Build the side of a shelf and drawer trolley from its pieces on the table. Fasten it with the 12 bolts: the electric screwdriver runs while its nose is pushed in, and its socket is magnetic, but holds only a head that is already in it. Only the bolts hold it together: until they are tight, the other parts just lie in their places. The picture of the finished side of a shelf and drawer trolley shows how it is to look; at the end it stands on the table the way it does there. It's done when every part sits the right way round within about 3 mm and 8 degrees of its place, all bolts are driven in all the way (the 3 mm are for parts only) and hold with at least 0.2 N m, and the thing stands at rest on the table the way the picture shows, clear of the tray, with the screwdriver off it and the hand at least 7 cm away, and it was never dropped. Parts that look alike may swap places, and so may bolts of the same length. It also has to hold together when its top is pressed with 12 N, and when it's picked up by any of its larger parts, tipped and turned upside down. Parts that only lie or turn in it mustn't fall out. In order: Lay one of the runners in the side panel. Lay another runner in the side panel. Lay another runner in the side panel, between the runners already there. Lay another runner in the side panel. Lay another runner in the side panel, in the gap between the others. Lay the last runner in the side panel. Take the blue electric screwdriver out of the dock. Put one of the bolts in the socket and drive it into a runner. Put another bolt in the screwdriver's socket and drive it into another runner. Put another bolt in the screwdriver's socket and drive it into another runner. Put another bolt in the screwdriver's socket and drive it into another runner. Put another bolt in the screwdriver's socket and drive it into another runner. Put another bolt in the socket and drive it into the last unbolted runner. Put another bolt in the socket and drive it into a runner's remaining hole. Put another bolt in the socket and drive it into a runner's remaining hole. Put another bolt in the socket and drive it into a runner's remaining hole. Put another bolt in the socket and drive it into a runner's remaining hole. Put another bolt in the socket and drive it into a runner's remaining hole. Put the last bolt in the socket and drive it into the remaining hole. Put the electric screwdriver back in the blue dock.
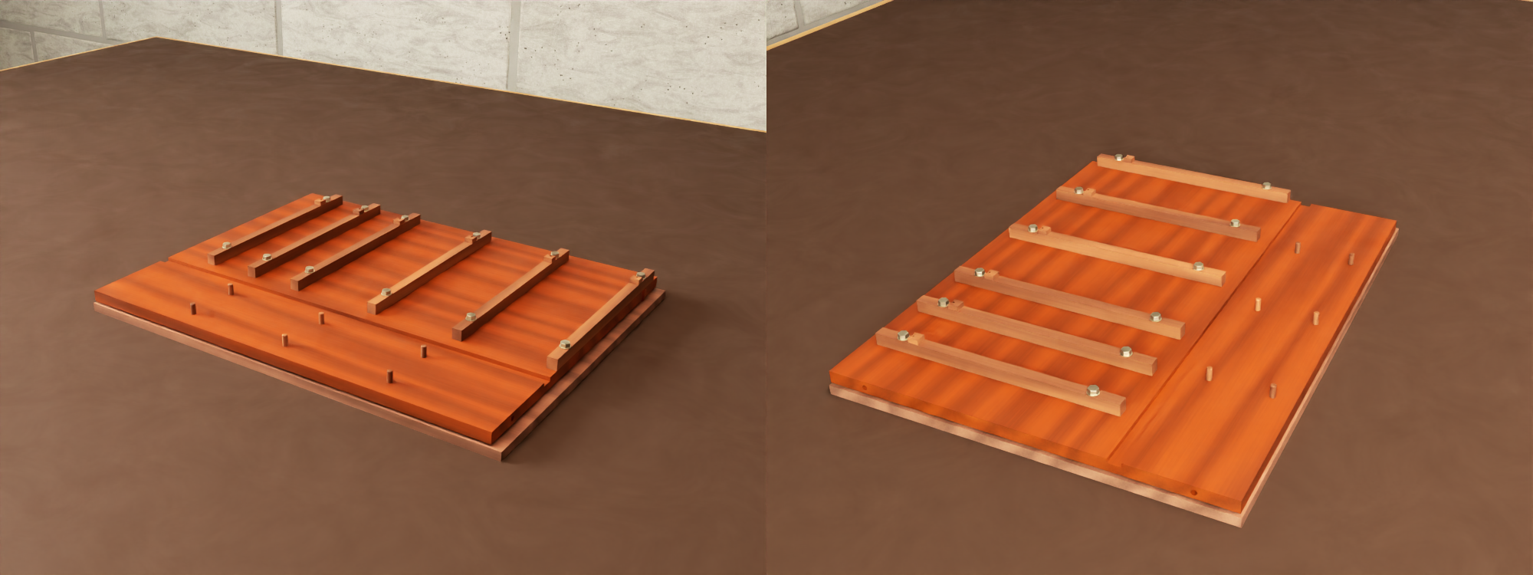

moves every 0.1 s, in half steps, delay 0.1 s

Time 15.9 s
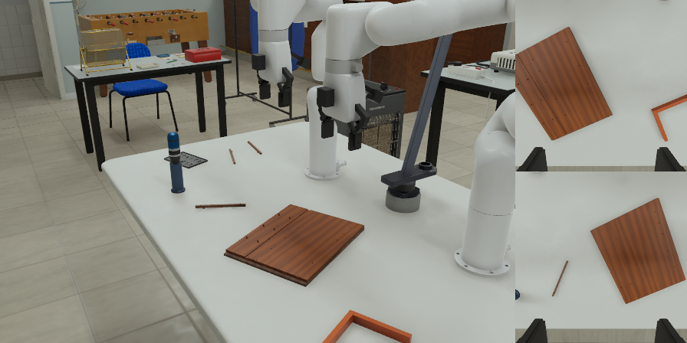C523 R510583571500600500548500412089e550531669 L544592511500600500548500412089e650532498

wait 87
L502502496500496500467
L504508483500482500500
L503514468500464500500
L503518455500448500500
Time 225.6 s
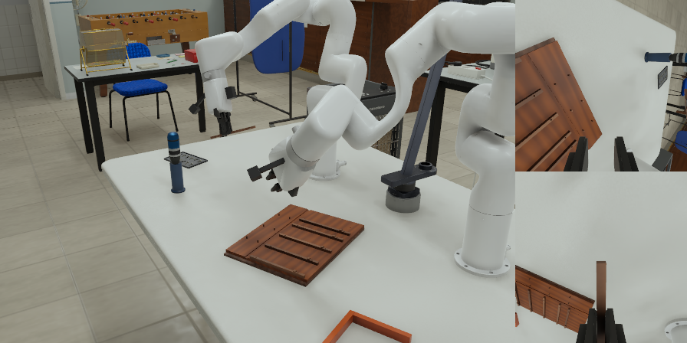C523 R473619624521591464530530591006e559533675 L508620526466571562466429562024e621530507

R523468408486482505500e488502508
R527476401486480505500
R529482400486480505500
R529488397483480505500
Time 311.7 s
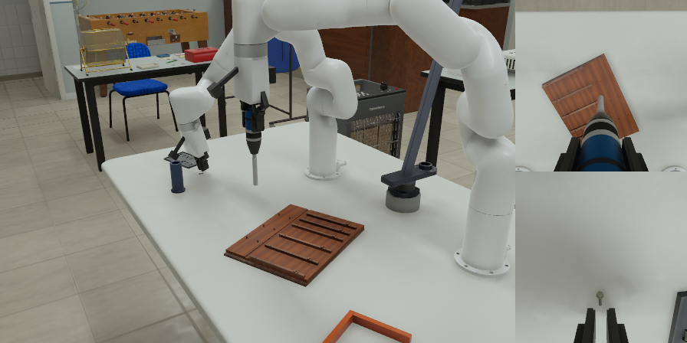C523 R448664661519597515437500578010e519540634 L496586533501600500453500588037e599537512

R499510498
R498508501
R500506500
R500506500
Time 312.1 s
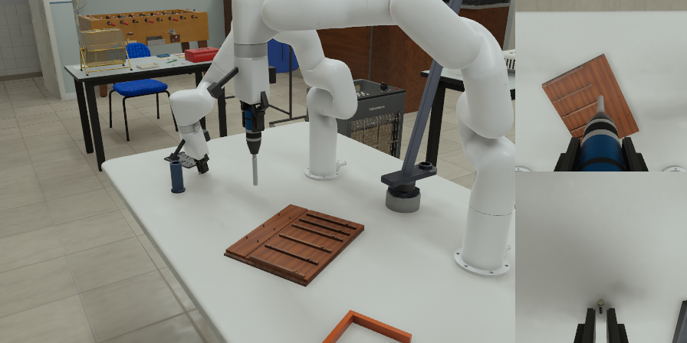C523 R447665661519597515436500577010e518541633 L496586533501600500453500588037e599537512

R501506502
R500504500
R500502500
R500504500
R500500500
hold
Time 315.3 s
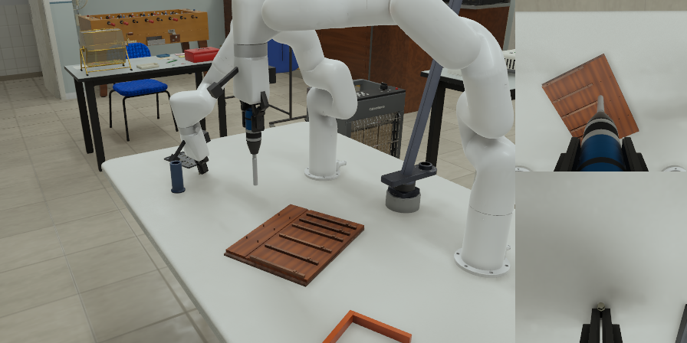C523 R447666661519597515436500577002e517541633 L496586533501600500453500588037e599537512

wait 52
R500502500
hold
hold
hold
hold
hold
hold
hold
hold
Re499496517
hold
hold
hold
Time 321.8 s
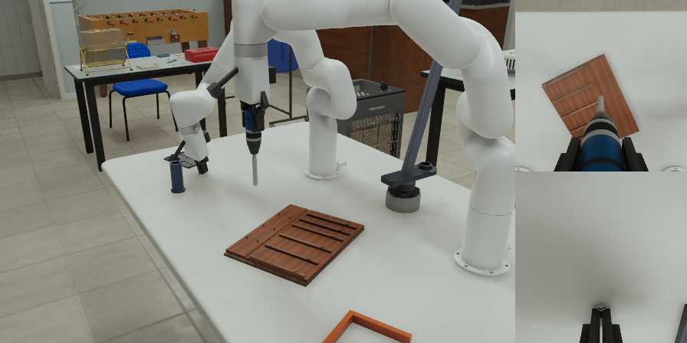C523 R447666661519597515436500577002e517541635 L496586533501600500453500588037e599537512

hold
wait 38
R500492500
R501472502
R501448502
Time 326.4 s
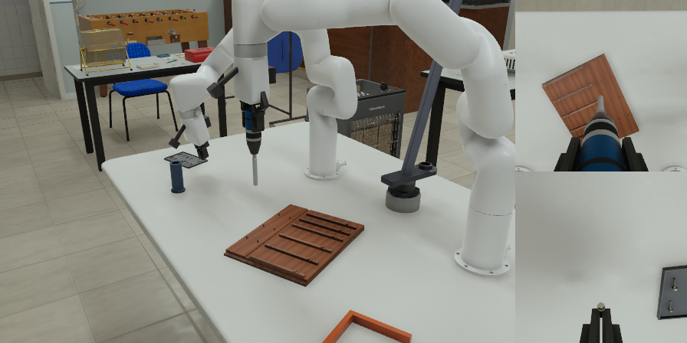C523 R449650661518597515436500577002e527535641 L496586533501600500453500588037e599537512

R530408476489488491500
R528434454481478485500
R526468432474468480500
R521496418467462478500
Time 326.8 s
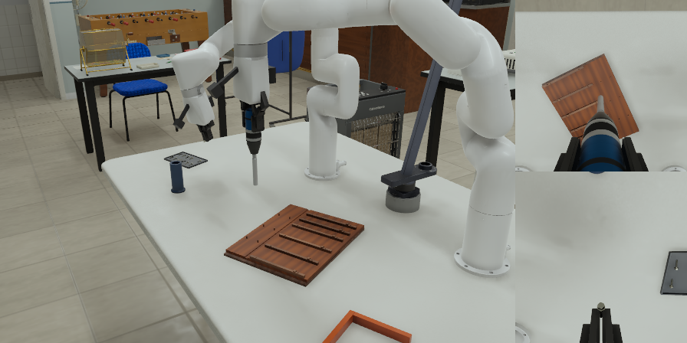C523 R455633654523597508428512568002e539530652 L496586533501600500453500588037e599537512

R520510413463460479500
R517510416461462483500
R515506415460464485500
R515504412458464486500
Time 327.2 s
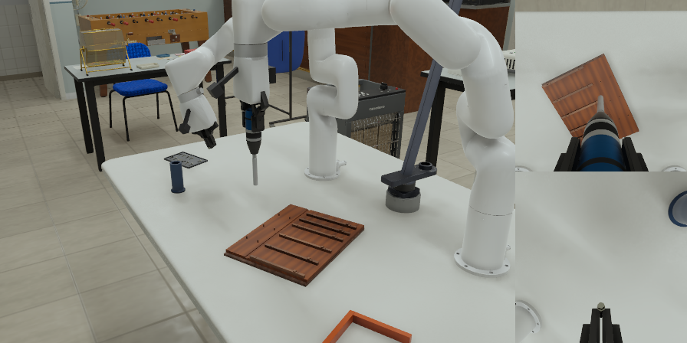C523 R459635634537592490415538535002e533532645 L496586533500600500453500588037e599537512

R518504412457464487500
R518504415455466492500
R518506415454466493500
R515508417454468493500
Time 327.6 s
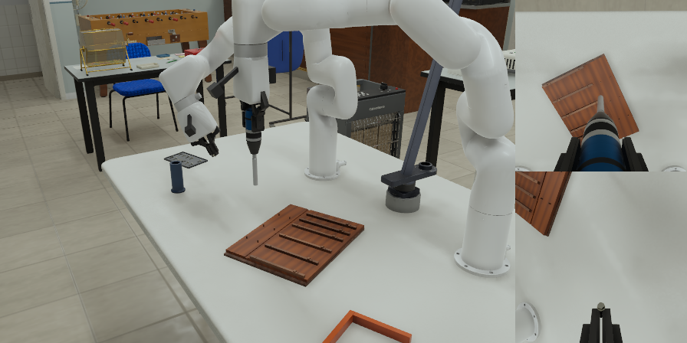C523 R463635619547585475413549503002e529534642 L496586533500600500453500588037e599537512

R520510413452468494500e467520468
R518510418452472497500
R517508416451474498500
R517508413451474498500
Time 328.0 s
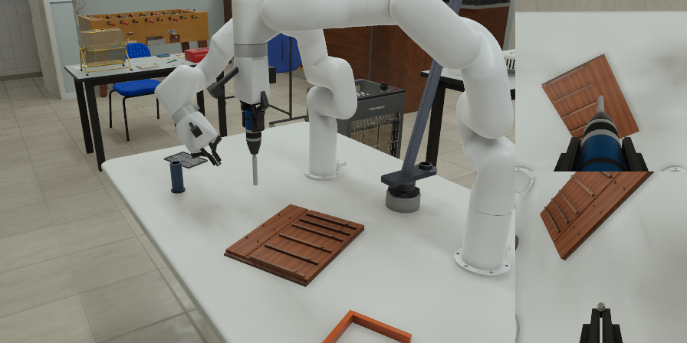C523 R467637599558570458419545463002e521539635 L496586533500600500453500588037e599537512

R517508410449476502500
R517508413447478504500
R517508416447480504500
R519508416447480504500 L497498508
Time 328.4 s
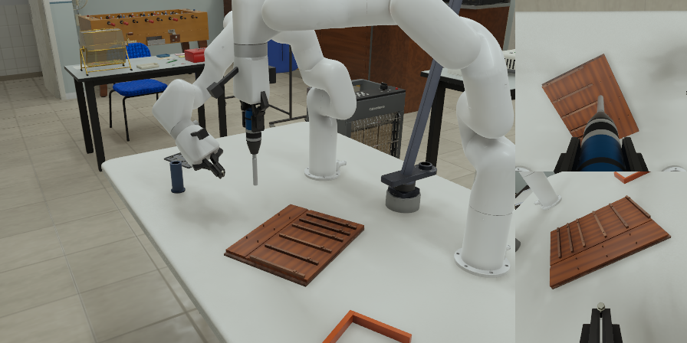C523 R470638582564556447426527439002e516542632 L496586533500600500453500588037e599537512

R521508418450484504500 L488500526
R528504417459488504500 L481502551
R542496418473494503500 L474504573
R547488426486498502500e522492483 L471506582501500502500
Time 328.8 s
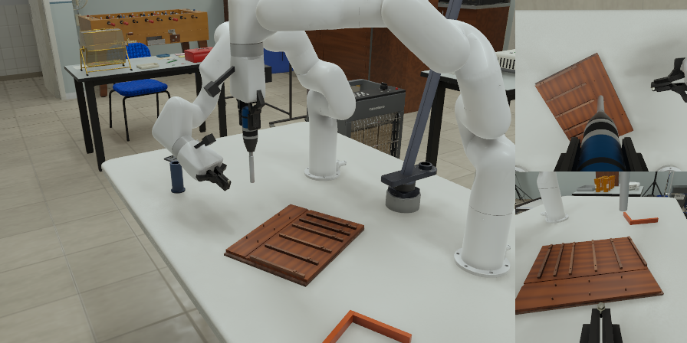C523 R477639563569539439434501425002e511548628 L492586543501600500453500588037e593541515

R537490448 L476512572
R519492470 L478518554
R508498488 L489524533
R505500496 L495522515
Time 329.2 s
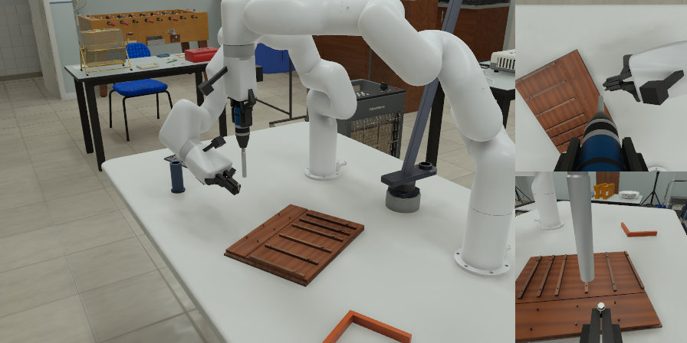C523 R482637555569538438433500425002e514546626 L488590554500600500453500588037e587545519

hold
L500500500
hold
hold
hold
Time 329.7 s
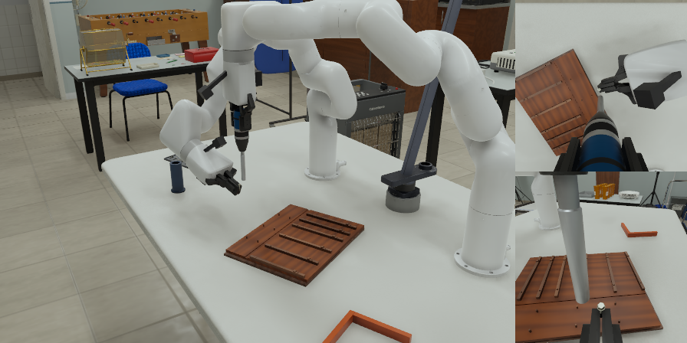C523 R482637555569538438433500425002e514546626 L488592555500600500453500588037e587546520

hold
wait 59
L493500492502500499500
L484502485503500500500
L484504482
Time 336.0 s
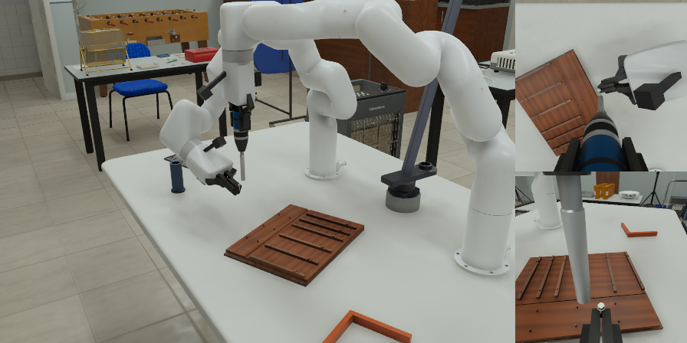C523 R482637555569538438433500425002e514546626 L487592554500600501453499588037e586546520

L489502491
R500498500
hold
hold
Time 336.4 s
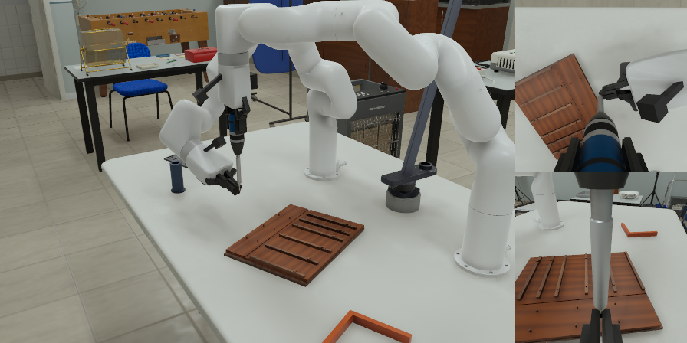C523 R482637555569538438433500425002e514546626 L485593552500600502453498588037e585547519

hold
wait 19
L501498502499500498500
hold
hold
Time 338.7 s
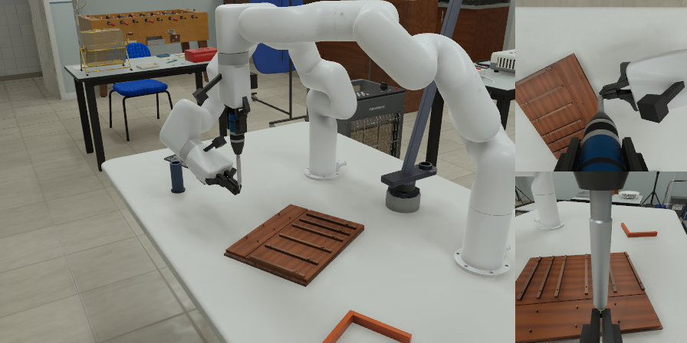C523 R482637555569538438433500425002e514546626 L485593553501600501453499588037e585547519

hold
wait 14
L498498501498500501500
hold
L498498501498500501500
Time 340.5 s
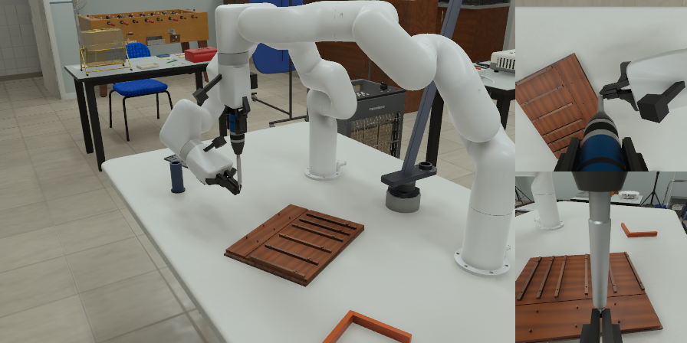C523 R482637555569538438433500425002e514546626 L485593553500600501452499588037e584548519

hold
hold
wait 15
L503498500
L504498499501500502500
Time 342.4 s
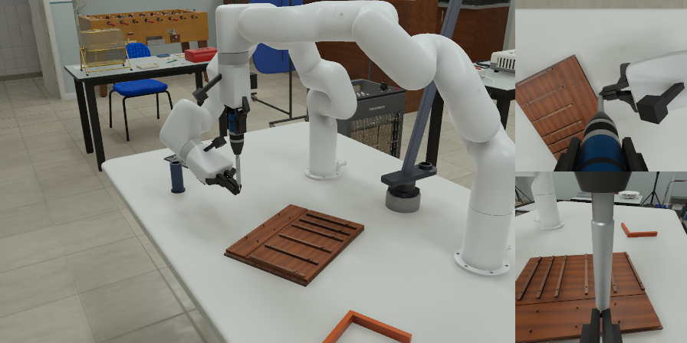C523 R482637555569538438433500425002e514546626 L485593553500600500452500588037e584548520

hold
hold
hold
hold
hold
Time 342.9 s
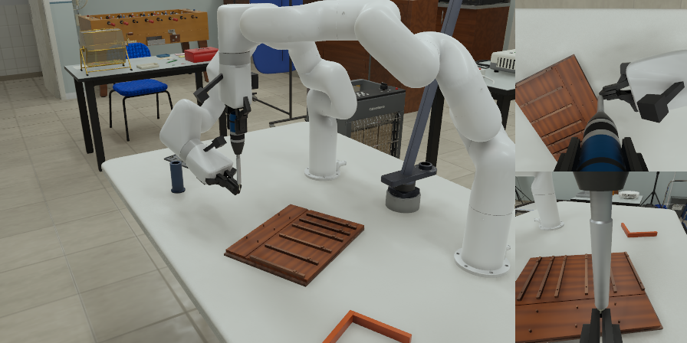C523 R482637555569538438433500425002e514546626 L485593553499600501452499588037e586546519

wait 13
L500500500
L500502500
L501502502
L500500500500508500500
L500500500500524500500
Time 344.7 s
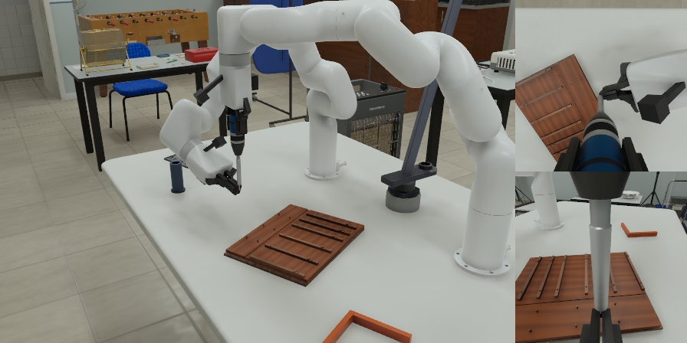C523 R482637555569538438433500425002e514546626 L485594553499600501452499588037e586546519

L500500500500534500500
L500498500500538500500
L500498500500538500500
L499498498500538500500
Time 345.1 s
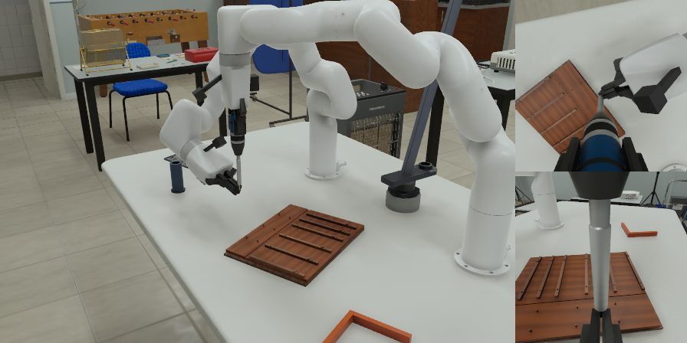C523 R482637555569538438433500425002e514546626 L485594553499600501473499596037e586546518

L500498500500538500500
L500500500500538500500
L500500500500538500500
L500500500500540500500
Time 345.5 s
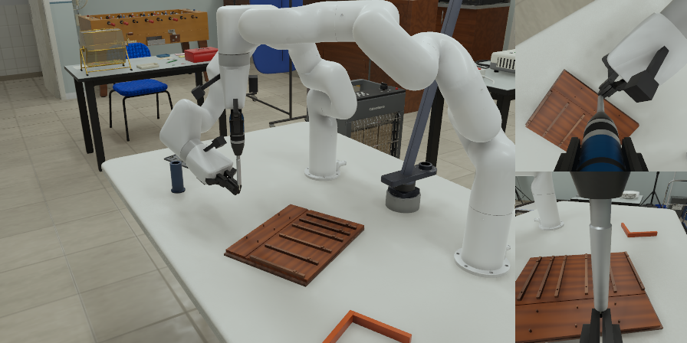C523 R482637555569538438433500425002e514546626 L485594553500600501501499600037e585547518

L499498498500538500500
L499498498500538500500
L498498501500538500500
L498498501500538500500
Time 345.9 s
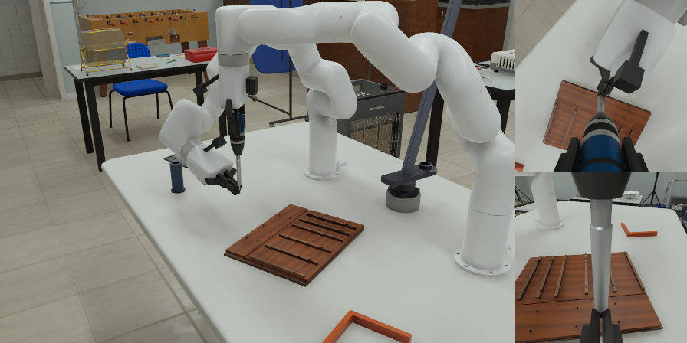C523 R482637555569538438433500425002e514546626 L485594552500600501530499595037e584547517

L498500501500538500500
L500498500501538502500
L500498500501530502500
hold
